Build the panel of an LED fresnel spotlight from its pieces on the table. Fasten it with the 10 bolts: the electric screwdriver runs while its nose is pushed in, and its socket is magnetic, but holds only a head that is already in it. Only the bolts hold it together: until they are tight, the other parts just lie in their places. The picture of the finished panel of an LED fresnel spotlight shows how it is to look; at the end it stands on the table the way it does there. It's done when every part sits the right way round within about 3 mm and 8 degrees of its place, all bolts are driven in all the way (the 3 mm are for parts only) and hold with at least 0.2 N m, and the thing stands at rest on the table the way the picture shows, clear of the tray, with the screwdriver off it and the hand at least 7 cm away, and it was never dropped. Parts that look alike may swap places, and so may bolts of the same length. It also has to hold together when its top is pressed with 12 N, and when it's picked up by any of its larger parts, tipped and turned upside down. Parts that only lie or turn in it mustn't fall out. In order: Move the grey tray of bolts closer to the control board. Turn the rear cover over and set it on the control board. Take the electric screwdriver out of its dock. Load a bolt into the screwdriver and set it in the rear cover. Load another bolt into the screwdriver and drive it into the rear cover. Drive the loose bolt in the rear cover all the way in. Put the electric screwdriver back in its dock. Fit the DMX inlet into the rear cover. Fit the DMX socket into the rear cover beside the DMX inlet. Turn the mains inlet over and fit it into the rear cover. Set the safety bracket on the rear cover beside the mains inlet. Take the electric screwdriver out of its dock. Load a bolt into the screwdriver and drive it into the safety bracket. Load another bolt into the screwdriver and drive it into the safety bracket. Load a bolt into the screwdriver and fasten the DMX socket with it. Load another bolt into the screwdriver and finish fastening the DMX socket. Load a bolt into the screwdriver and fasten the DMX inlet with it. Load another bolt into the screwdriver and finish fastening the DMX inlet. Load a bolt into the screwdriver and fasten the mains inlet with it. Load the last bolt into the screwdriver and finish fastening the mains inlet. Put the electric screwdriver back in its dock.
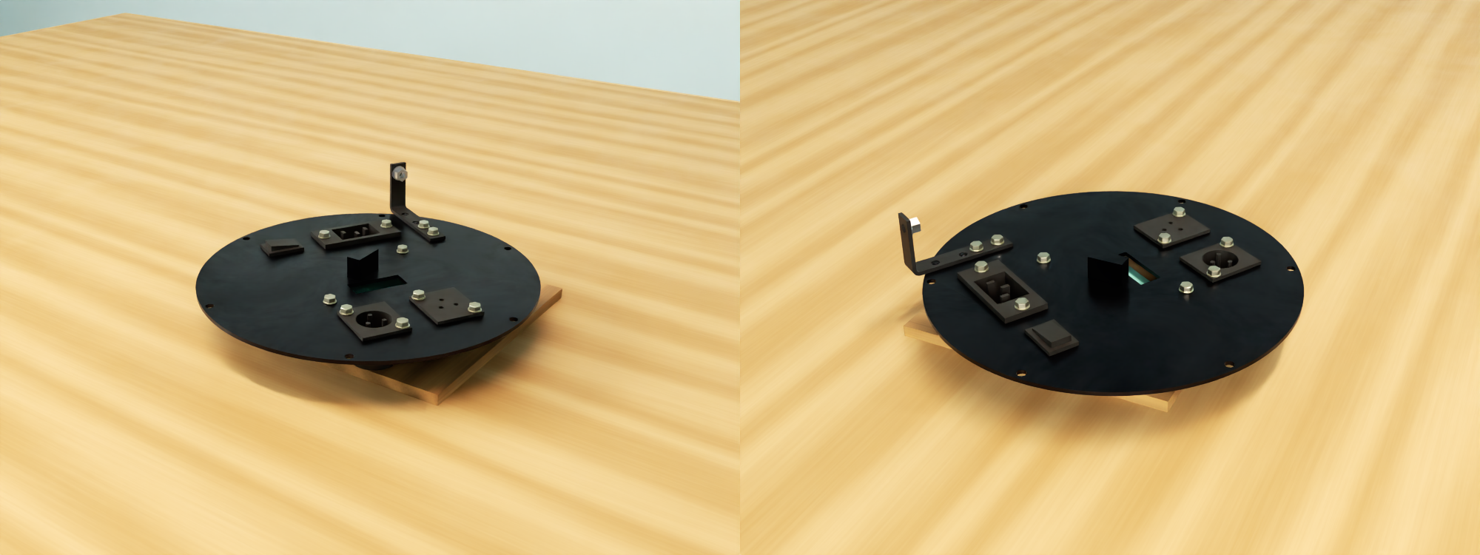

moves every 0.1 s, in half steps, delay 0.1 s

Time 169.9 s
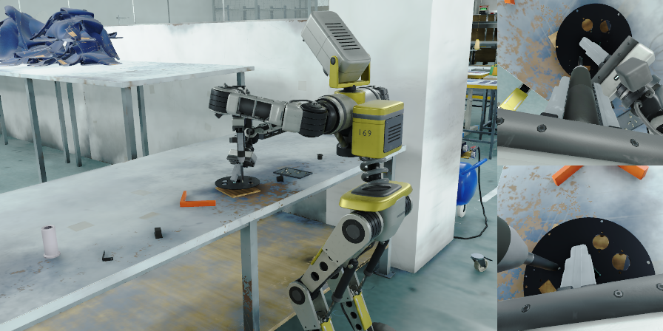C515 R481649735465571439414500551000e570590775 L491616734501600500515500599031e478557663

hold
hold
hold
hold
hold
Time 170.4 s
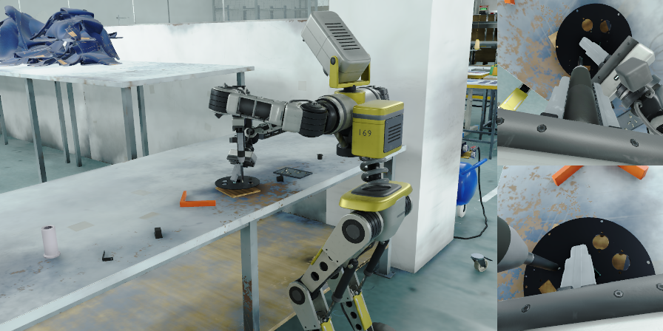C515 R481649735465571439414500551000e570590775 L491616734501600500515500599031e478557663

hold
hold
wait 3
L502504500
L502508498
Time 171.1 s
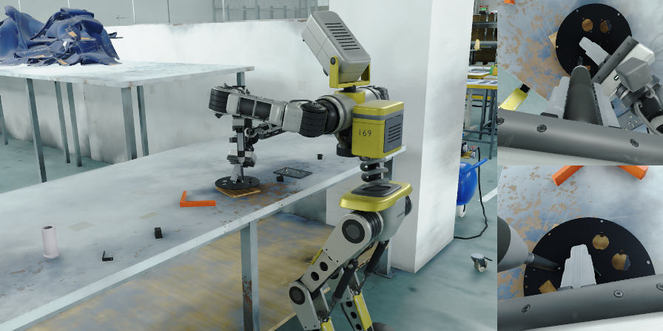C515 R481649735465571439414500551000e570590775 L491616734501600500515500599031e478557663

L502510498
L502508498
L500506500
hold
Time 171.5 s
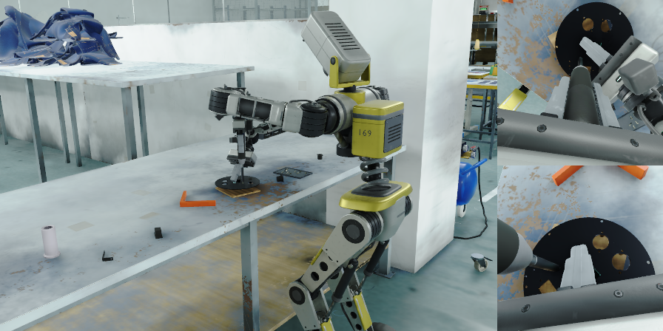C515 R481649735465571439414500551000e570590775 L492618733501600500515500599031e478558663

L498502500
hold
L498502498
L500502498
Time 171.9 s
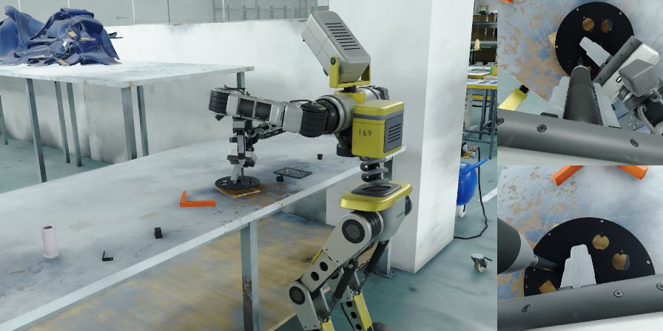C515 R481649735464571439414500551000e570590775 L492618733502600500515500599031e478558663

L502502498500500500500
hold
L502502500
L502502502
